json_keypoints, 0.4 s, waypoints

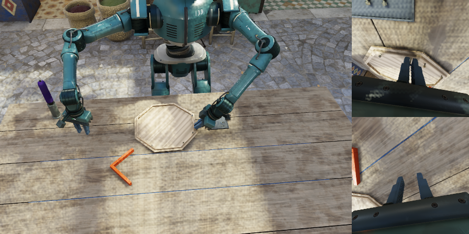R 487 -493 112, 0 0 -100, -35 -94 0, 30. L 444 31 40, -20 -50 -84, 97 -24 -9, 6. Base. Camera 1289 -153 1064, -66 6 -75, 9 100 0
{"right": {"points": [486.8, -492.7, 231.8, 495.4, -469.4, 111.8, 478.2, -515.9, 111.8]}, "left": {"points": [468.1, 91.7, 141.1, 456.3, 28.4, 39.0, 431.2, 34.5, 41.4]}, "base": [0.0, 0.0, 0.000]}

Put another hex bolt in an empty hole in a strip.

{"right": {"points": [486.9, -492.7, 231.8, 495.5, -469.3, 111.8, 478.3, -515.9, 111.8]}, "left": {"points": [467.4, 91.7, 137.7, 453.3, 29.4, 35.6, 434.0, 34.2, 37.4]}, "base": [0.0, 0.2, 0.000]}
